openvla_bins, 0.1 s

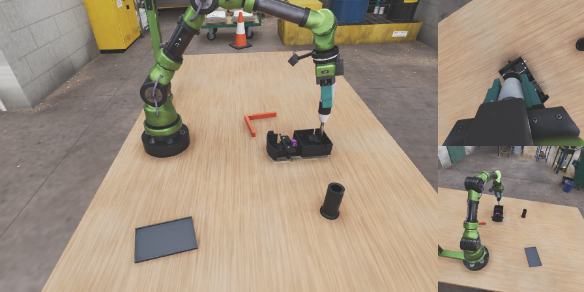R 326 -139 811, 26 81 53, -31 59 -74, 40. Camera 579, -5 -80 -60

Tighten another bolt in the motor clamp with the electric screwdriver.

128 130 129 128 128 128 81
